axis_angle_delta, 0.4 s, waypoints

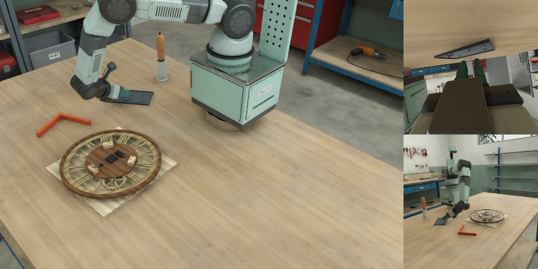R 227 -361 46, -79 -24 -56, 29 -96 0, 18. Camera 889 697 791, -57 -54 -62, -70 71 2

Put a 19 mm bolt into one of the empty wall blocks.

position: -0.4 -0.1 -0.3; rotation: -0.28 0.87 -0.41 1.2
